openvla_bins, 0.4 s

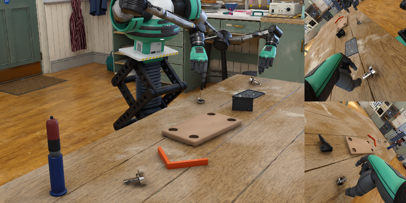R 224 -111 1854, 1 95 31, 2 31 -95, 52, tips 15 1 125, 15 92 125, 6 44 75, -10 40 66, -21 39 60. L 574 -161 2163, -6 93 35, 49 -28 83, 15, tips 15 -26 124, 15 -68 125, 6 -43 74, -10 -40 66, -21 -39 59. Base. Camera 594, -1 -95 -31

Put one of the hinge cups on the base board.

128 140 131 128 130 129 77 128 138 128 128 119 128 128 128 128 128 128 128 128 128 128 128 128 128 128 128 128 41 128 128 128 128 128 128 128 128 128 128 128 128 128 128 128 128 128 128
